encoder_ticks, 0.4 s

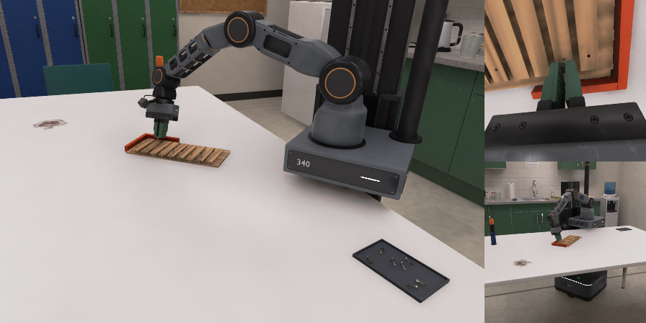R joints 89 64 63 23 59 -115, 133 -574 37, 33 7 -94, 22 -98 0, 6. Torso joints 480. Base. Camera 1028 218 469, -81 -43 -41, -48 88 3
3059,2777,2767,2304,2719,745,6,480,0,0,2048

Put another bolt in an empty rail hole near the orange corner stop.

3059,2782,2764,2305,2717,743,0,480,0,0,2048
